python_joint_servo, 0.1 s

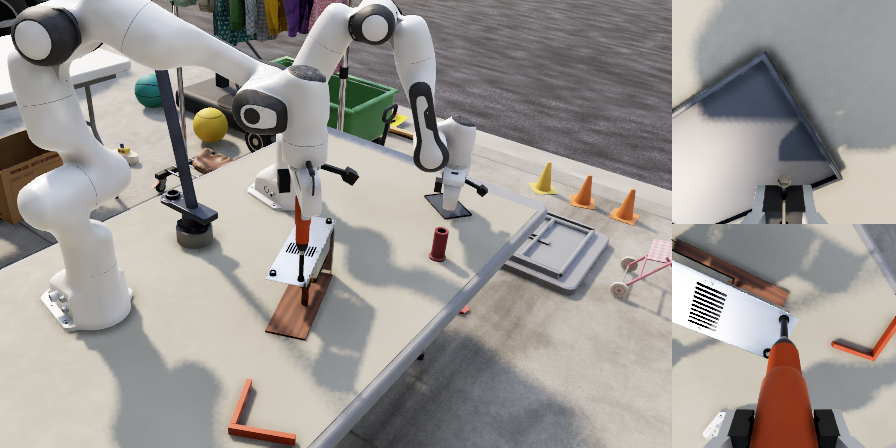R joints 7 -13 20 130 5 62 -23, 481 -125 353, 1 1 -100, 74 -67 0, 35. L joints -32 26 0 137 0 17 -7, 475 619 33, 0 0 -100, 42 -91 0, 2. Camera 1164 -1007 1012, -48 70 -53, 80 59 6
right.servo_j([0.130, -0.232, 0.357, 2.261, 0.096, 1.090, -0.400])
right.gripper.move(0.035)
left.servo_j([-0.550, 0.447, -0.004, 2.399, 0.000, 0.295, -0.129])
left.gripper.move(0.002)

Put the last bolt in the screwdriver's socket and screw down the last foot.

right.servo_j([0.129, -0.235, 0.355, 2.265, 0.099, 1.087, -0.404])
right.gripper.move(0.000)
left.servo_j([-0.558, 0.410, 0.008, 2.412, 0.006, 0.324, -0.140])
left.gripper.move(0.000)
